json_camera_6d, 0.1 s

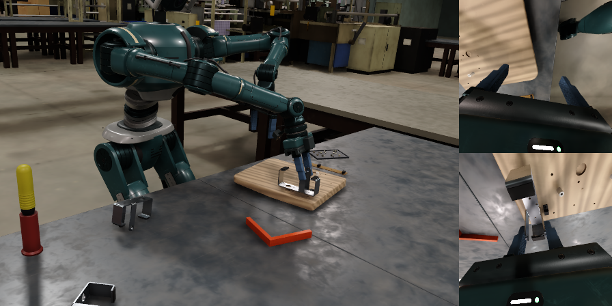R 234 67 1357, 23 97 12, 59 -24 77, 36. L 118 -81 1599, -6 94 32, -50 -31 81, 104. Base. Camera 1353, 5 -94 -33
{"right": {"position": [0.234, 0.067, 1.357], "rotation": [-0.773, 0.105, 0.626, 0.592, -0.238, 0.770], "gripper": 0.036}, "left": {"position": [0.118, -0.081, 1.599], "rotation": [-0.867, 0.113, -0.486, -0.495, -0.309, 0.812], "gripper": 0.104}, "base": [0.000, 0.000, 0.000]}

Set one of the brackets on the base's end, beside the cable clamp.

{"right": {"position": [0.233, 0.068, 1.359], "rotation": [-0.772, 0.105, 0.626, 0.592, -0.238, 0.770], "gripper": 0.001}, "left": {"position": [0.118, -0.081, 1.599], "rotation": [-0.867, 0.113, -0.486, -0.495, -0.309, 0.812], "gripper": 0.104}, "base": [0.000, 0.000, 0.000]}
